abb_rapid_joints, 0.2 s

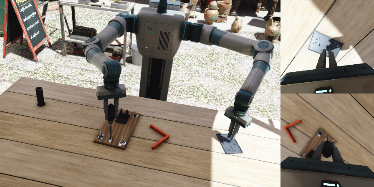R joints 86 13 -73 53 -103 100 11, 780 -121 182, 0 0 -100, 46 -89 0, 33. L joints 101 60 -125 88 96 -68 164, 593 505 40, -4 3 -100, -66 -75 0, 11. Torso joints 656. Base. Camera 1760 149 982, -83 -12 -54, -19 98 8
T_ROB_R: MoveAbsJ [85.9,12.9,-72.8,53.2,-103.2,100.2,10.9], vmax, fine, tool0;
T_ROB_R: g_MoveTo 32.8;
T_ROB_L: MoveAbsJ [101.2,59.9,-124.8,88.3,96.3,-67.9,164.3], vmax, fine, tool0;
T_ROB_L: g_MoveTo 10.6;
Set_torso [656.3];
Set_base [0.0,0.0,0.0];

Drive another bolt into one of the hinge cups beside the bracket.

T_ROB_R: MoveAbsJ [86.0,12.9,-72.7,53.3,-103.2,100.3,10.9], vmax, fine, tool0;
T_ROB_R: g_MoveTo 22.7;
T_ROB_L: MoveAbsJ [100.5,59.7,-125.1,87.9,95.9,-66.9,164.6], vmax, fine, tool0;
Set_base [0.2,-0.1,0.0];
